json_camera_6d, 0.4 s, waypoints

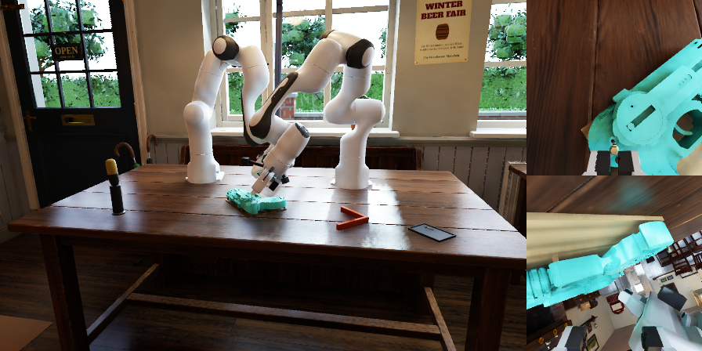R 21 6 1450, -28 71 -65, 77 -25 -59, 43. L -28 55 1323, -58 75 33, 21 -25 95, 6. Camera 474, -2 -97 -25
{"right": {"position": [0.021, 0.006, 1.450], "rotation": [0.578, 0.664, 0.474, 0.768, -0.246, -0.591], "gripper": 0.043}, "left": {"position": [-0.028, 0.055, 1.323], "rotation": [-0.791, -0.612, 0.010, 0.207, -0.252, 0.945], "gripper": 0.006}}

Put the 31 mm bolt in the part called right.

{"right": {"position": [0.021, 0.006, 1.450], "rotation": [0.578, 0.664, 0.474, 0.768, -0.246, -0.591], "gripper": 0.043}, "left": {"position": [-0.029, 0.059, 1.324], "rotation": [-0.791, -0.612, 0.011, 0.208, -0.251, 0.945], "gripper": 0.000}}
